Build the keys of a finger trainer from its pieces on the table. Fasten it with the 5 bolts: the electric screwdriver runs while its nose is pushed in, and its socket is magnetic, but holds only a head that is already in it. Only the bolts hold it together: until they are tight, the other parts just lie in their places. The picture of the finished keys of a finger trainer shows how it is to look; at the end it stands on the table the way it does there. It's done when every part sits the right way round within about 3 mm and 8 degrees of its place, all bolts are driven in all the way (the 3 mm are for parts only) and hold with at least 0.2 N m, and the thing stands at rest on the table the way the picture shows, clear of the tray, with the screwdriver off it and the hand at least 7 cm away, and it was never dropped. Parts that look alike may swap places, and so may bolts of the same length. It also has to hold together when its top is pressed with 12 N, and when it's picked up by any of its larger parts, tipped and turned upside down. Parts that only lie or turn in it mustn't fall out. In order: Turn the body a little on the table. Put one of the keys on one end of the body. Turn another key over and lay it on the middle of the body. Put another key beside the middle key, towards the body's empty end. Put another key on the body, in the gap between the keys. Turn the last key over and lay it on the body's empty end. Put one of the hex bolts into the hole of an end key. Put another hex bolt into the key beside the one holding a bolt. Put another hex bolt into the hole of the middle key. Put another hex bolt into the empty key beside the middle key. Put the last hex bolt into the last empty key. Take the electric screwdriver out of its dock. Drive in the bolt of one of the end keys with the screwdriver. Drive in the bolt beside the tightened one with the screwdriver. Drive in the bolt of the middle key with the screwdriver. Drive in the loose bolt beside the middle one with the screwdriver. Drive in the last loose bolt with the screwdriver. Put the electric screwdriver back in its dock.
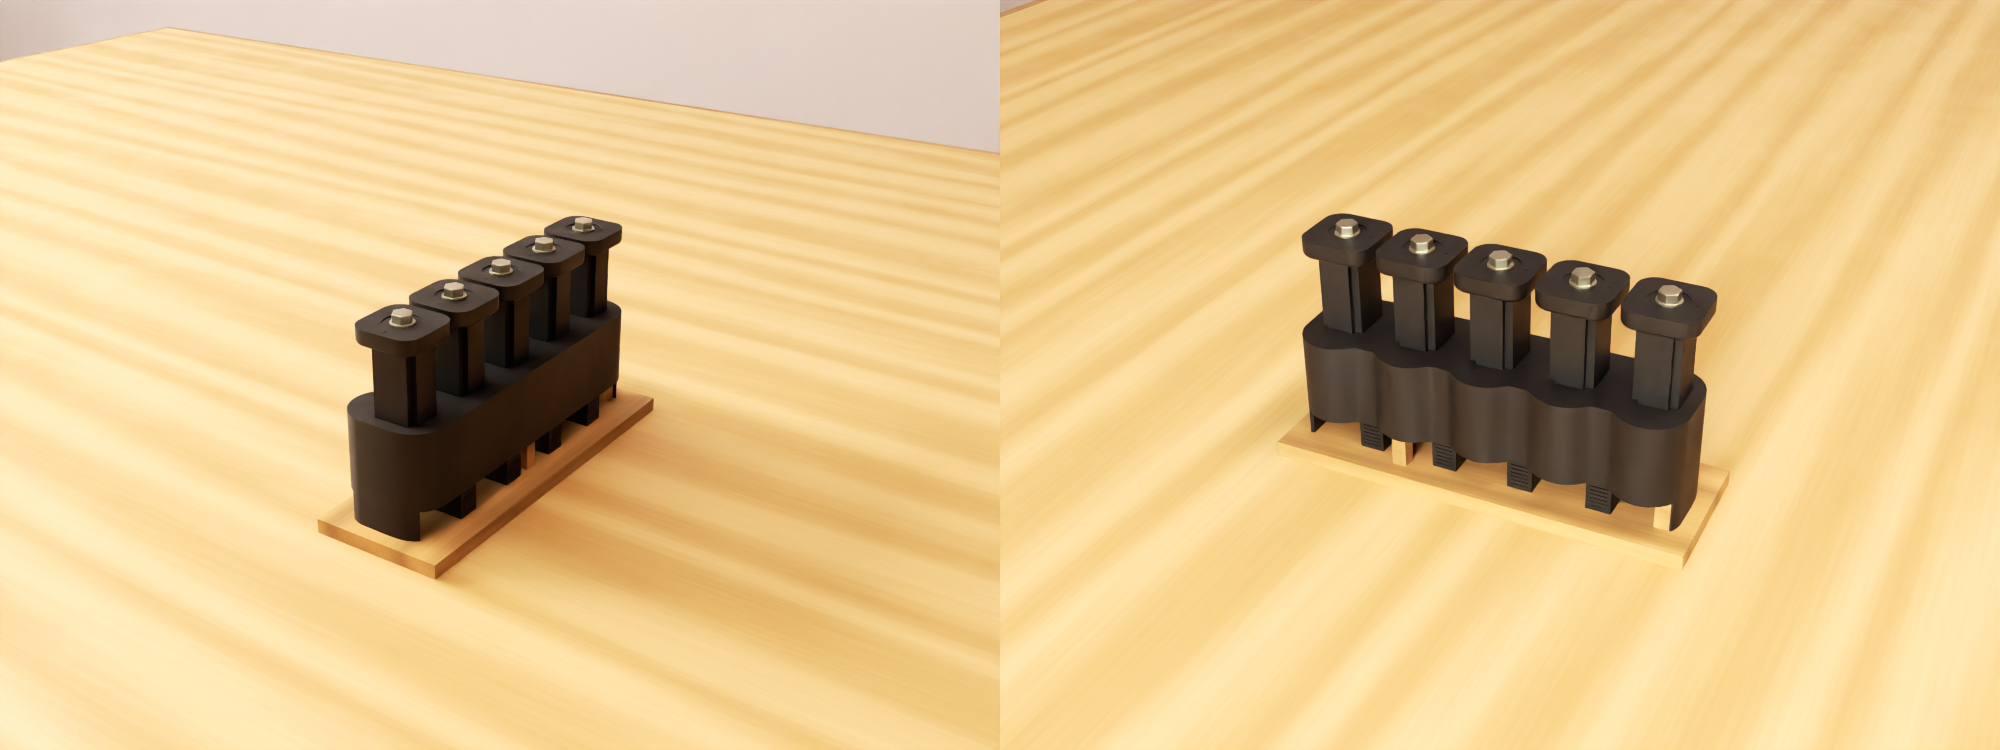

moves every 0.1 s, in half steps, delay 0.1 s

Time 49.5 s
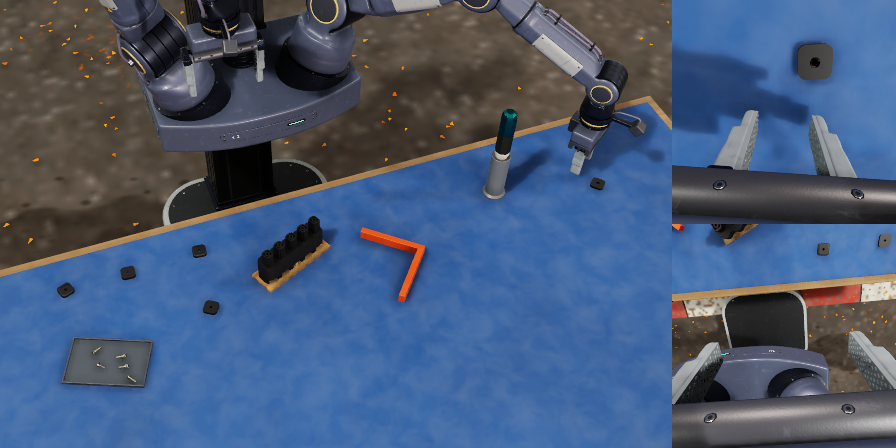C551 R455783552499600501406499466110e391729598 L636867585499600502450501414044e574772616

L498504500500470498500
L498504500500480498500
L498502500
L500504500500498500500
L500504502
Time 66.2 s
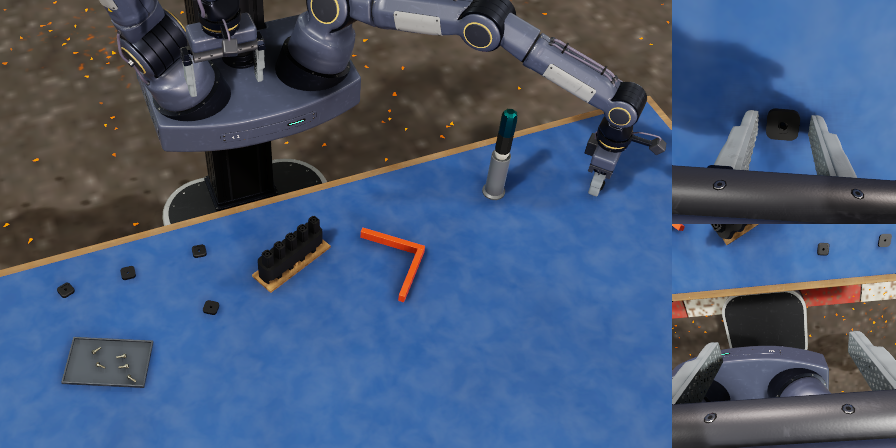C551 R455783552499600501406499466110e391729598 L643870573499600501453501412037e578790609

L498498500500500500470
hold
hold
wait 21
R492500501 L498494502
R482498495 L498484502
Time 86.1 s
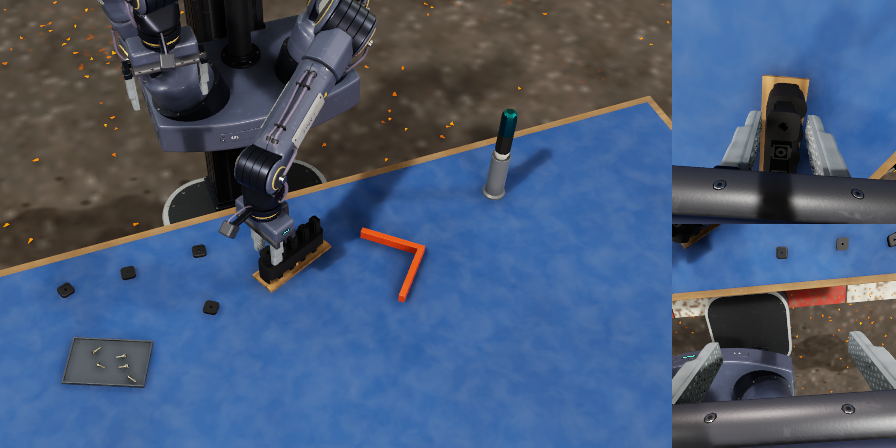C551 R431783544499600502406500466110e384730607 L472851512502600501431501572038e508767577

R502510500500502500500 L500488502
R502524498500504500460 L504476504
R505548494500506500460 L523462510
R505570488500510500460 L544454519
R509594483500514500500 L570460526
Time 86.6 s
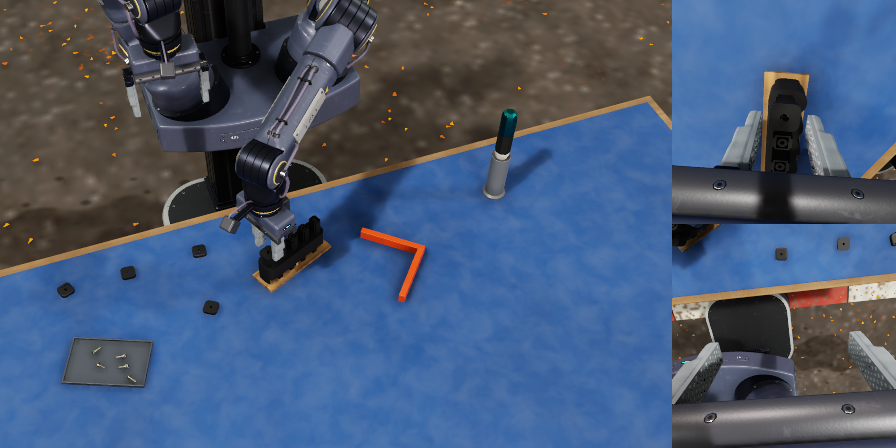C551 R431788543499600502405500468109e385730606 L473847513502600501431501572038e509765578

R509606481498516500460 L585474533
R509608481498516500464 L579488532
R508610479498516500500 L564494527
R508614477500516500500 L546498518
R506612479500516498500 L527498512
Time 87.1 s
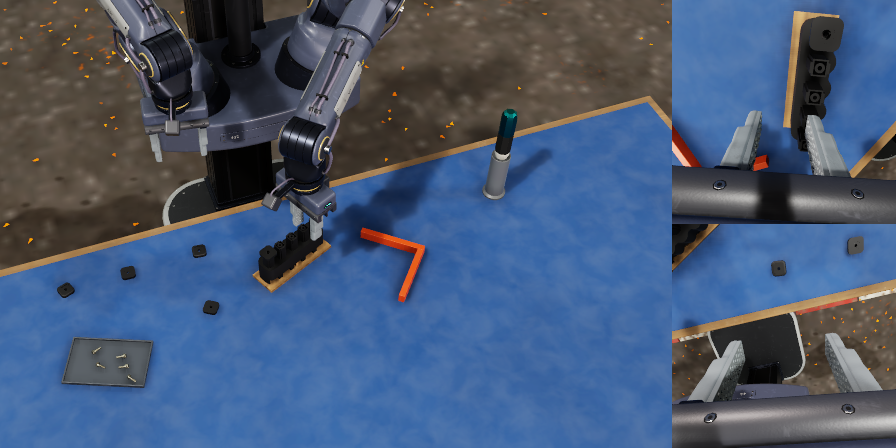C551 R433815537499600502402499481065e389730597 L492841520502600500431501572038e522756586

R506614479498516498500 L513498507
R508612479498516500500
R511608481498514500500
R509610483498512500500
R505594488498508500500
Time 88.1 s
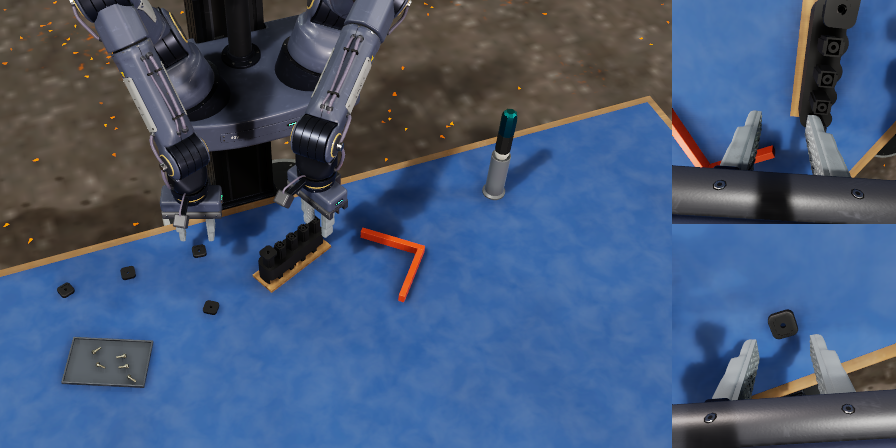C551 R436863529500600502400500499044e406741566 L495841521502600501431501572038e525755588

R500498502
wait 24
R500504500498494500500
R500514498498482500500
R502526496500472500500
R502532494500468500500
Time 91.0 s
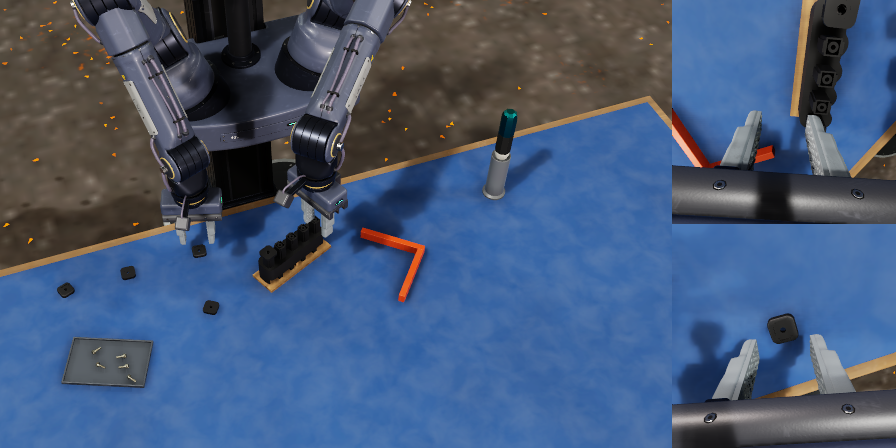C551 R436865529500600501400500491044e406743564 L495841521502600501431501572038e525755588

R502530496500474500500
R500520498500488500500
R500510500
hold
hold
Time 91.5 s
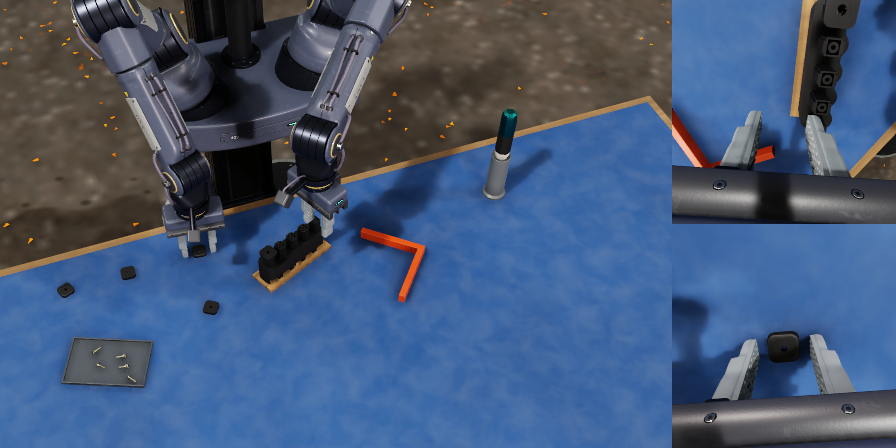C551 R436871528500600502403500476044e407746560 L495841521502600501431501572038e525755588

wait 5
R500498502498500500460
R500498502498500500460
R500498502500500500460
hold
R500500502500500500460
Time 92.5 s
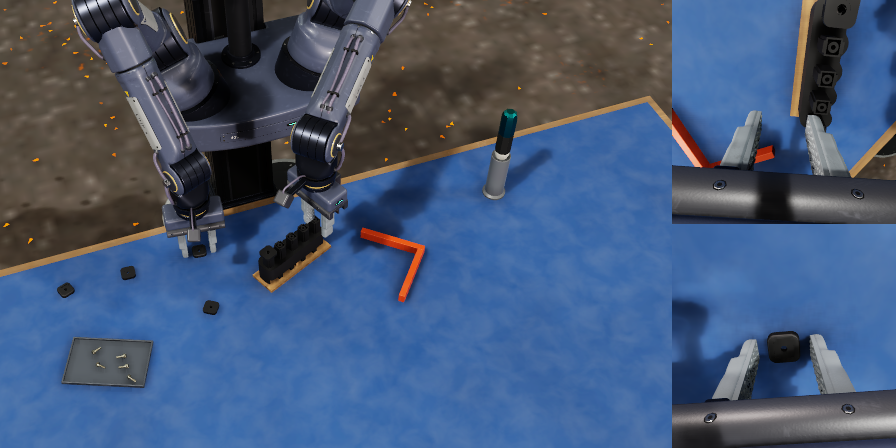C551 R436871528500600501403500476034e407746560 L495841521502600501431501572038e525755588

R500500502500500500473
hold
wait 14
R500498502
R500494502 L498498504498498506500
R502486502 L495496506495498514500
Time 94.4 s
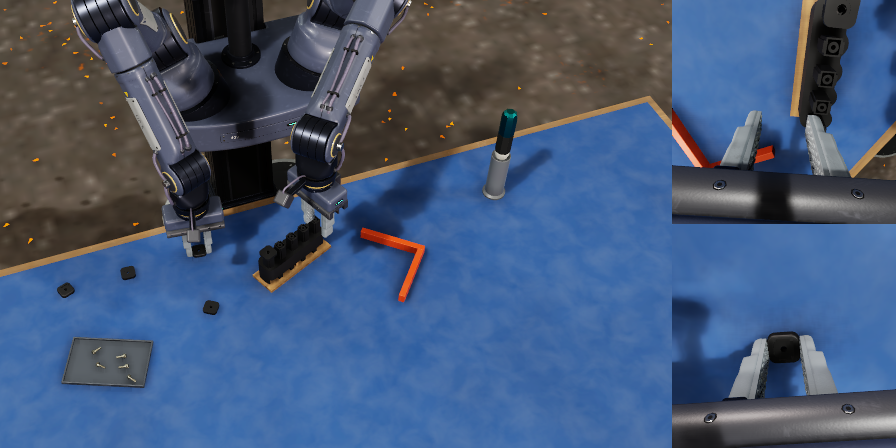C551 R436870528500600502403500476027e407746560 L495841521501600501431500572038e525755588

R504474504 L491494511490498525500
R506466504 L487494517487498533500
R512458503502502496500 L486490519483498543500
R520456502505504488500 L484488519484498549504
R526456504508506475500 L482486522482496554500
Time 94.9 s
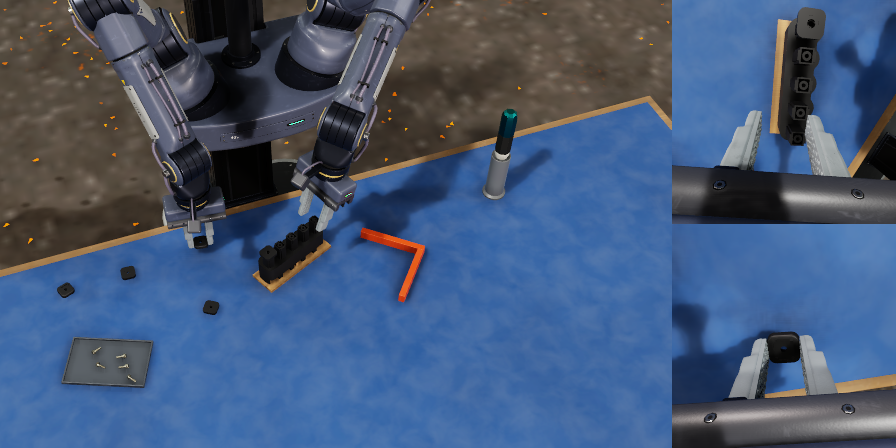C551 R438863528502600502403502477027e405743564 L492840524474596490431488571038e536753594

R533456505513508467500 L480486522482496554500
R537456509519512458500 L482484522482496554500
R541458507522514452500 L482484522482498554500
R543458507524514448500 L484482523482498556500
R545458506526512448500 L484480523484498555500e599602534
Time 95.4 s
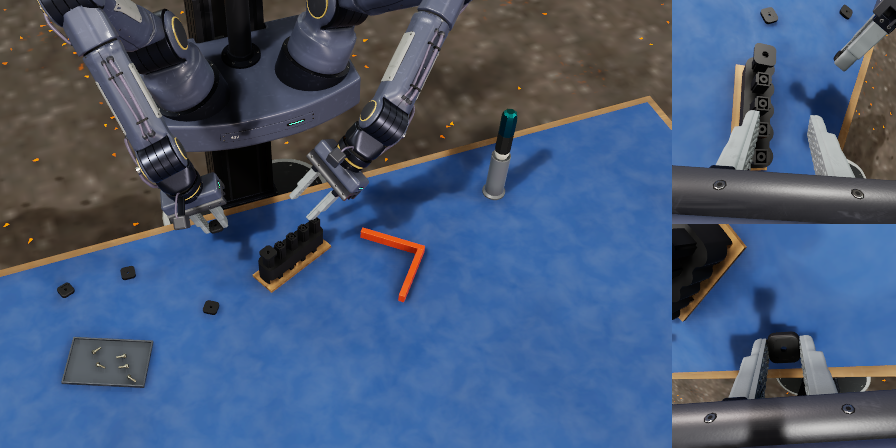C551 R447852530536592515408538490027e392743567 L487836529434571476440468573042e558760605

R543458509526512450500 L486480523484498553500
R543456507528512450500 L488480523484498555500
R543456509530510451500 L488478525484500555500
R545456508530510449500 L490478523484500553500
R545456508530508449500 L492480521486500547500
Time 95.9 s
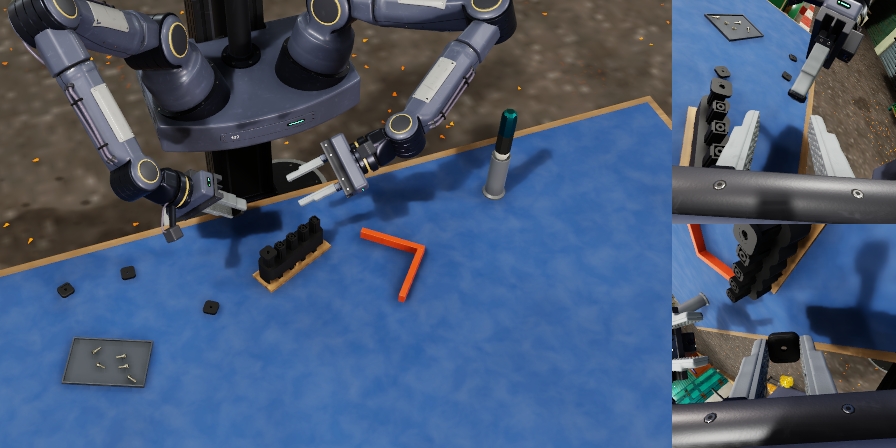C551 R460840532576558529437576515027e378754562 L483831536408524467460453578042e583798616

R545456508532506451500 L493484517487500537500
R545458510532504451500e467574461 L497490512490500527500
R543462513530504453500 L498492506495500516500
R535470511529504460500 L498496504
R529480510523502466500
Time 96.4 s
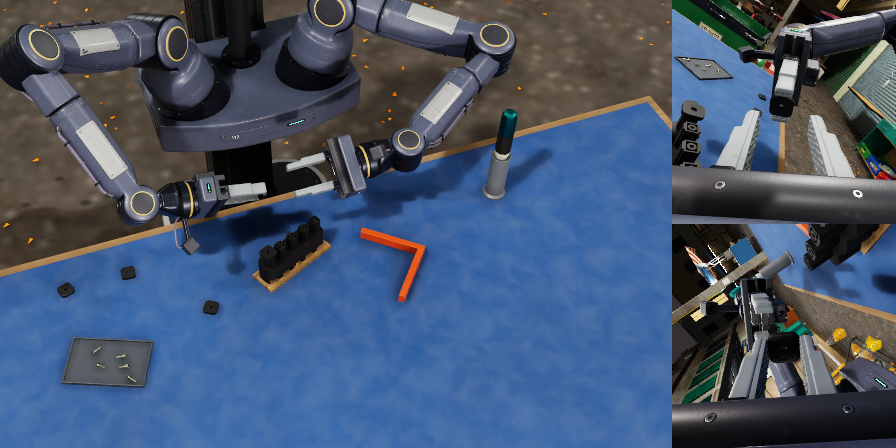C551 R472830534592513536472588539027e370771553 L482828538406501466470450581042e585817620

R519488507516502477500
R510494505509500487500
R504496506504500494500
hold
R500500502
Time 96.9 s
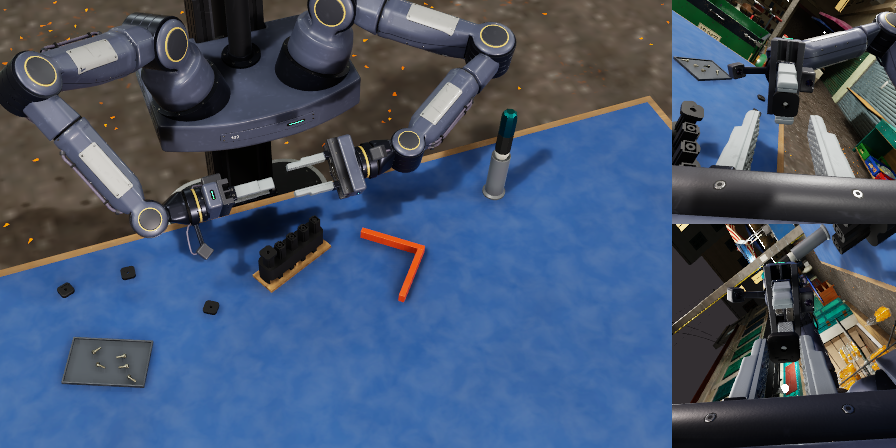C551 R475828535594499535483587547027e369778550 L483828538406502466470450581042e585817620

hold
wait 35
L494498500
L486498497
L475498494
L467498491
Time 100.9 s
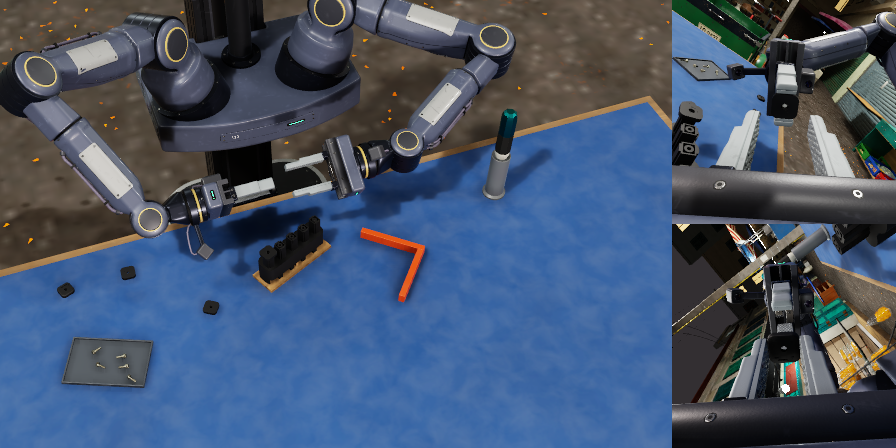C551 R475828535594499535483587547027e369778550 L481828538406501466470450581042e584817619

L465498491
L471498492
L480498496
L488498497
L492498499
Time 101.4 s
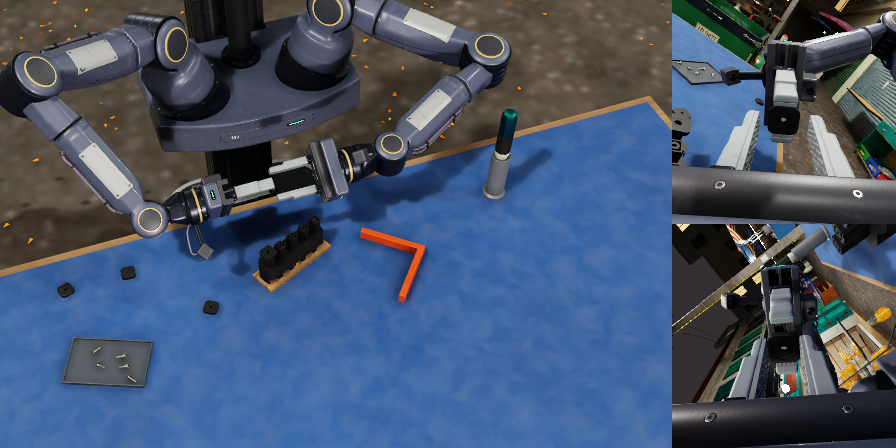C551 R475828534594499535483587547027e369778550 L474828535406501466470450581042e581818612

hold
hold
L500500502500500500460
L500500502500500500460
L500498502500500500460
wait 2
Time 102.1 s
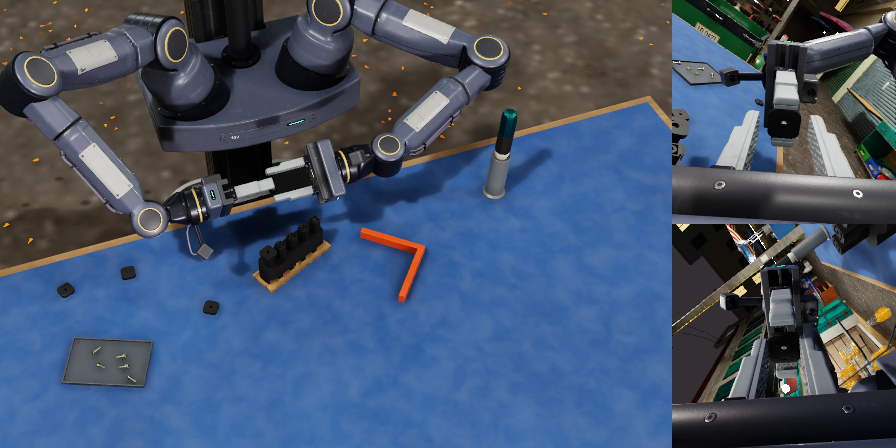C551 R475828534594499535483587547027e369778550 L473828535406502466470450581033e581818612

L500500504500500500490
L500500504498500500490
L500498502498500500490
L500498502500500500500
hold
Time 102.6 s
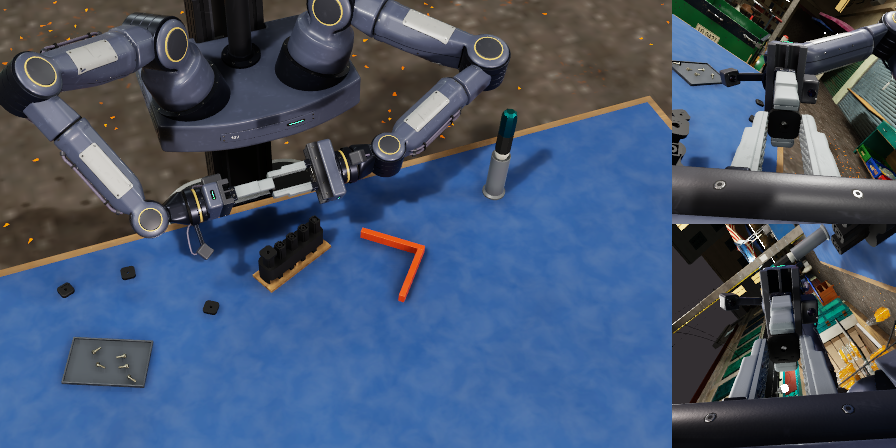C551 R475828535593499536483587546027e369778550 L473828535406501466470450581027e581818612

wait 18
R500498502500500500516
hold
hold
hold
hold
hold
hold
hold
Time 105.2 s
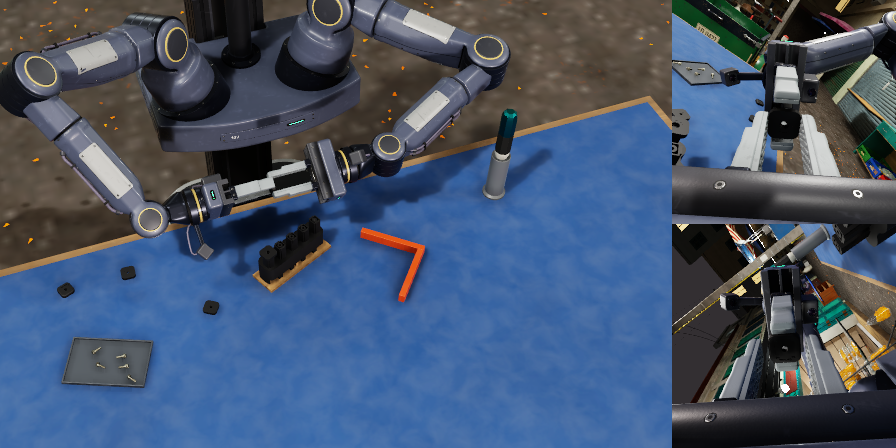C551 R475828535593499536483587547043e369778550 L473828535406501466470450581027e581818612

R496500500
R488500497 L502498502
R475500492 L506498504
R457498487 L510498505
R438498479 L514498505500500498500
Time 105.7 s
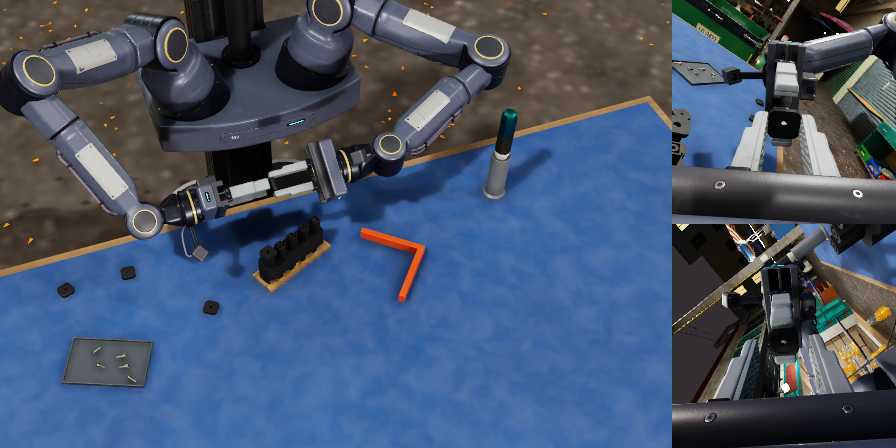C551 R470828533593499535483587547043e367778551 L474828535406502466470450581027e582818613

R424498474 L514500499502500494500
R415500471 L513504491503500486500
R413500469 L507506485508500473500
R415498469 L503508482511500463500
R426498476 L499510482514500451500
